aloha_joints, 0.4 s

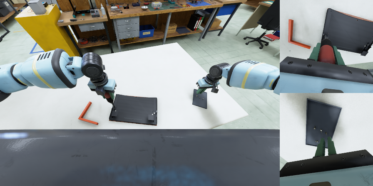R joints 105 51 -117 71 97 -60 15, 536 -434 805, 0 0 -100, -7 100 0, 10. L joints 102 43 -91 116 83 -87 67, 421 170 930, -2 0 -100, -11 -99 1, 36. Torso joints 460. Base. Head 0 56. Camera 152 0 1364, 56 0 -83, 0 -100 0
[1.773, 0.745, -1.587, 2.020, 1.440, -1.518, 1.170, 0.33, 1.829, 0.889, -2.039, 1.243, 1.699, -1.048, 0.263, 0.09, 0.460, 0.000, 0.000, 0.000, -0.001, 0.978]

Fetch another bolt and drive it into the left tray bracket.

[1.774, 0.745, -1.587, 2.020, 1.442, -1.520, 1.170, 0.00, 1.826, 0.889, -2.038, 1.243, 1.699, -1.045, 0.264, 0.09, 0.460, 0.000, 0.000, 0.000, -0.001, 0.978]
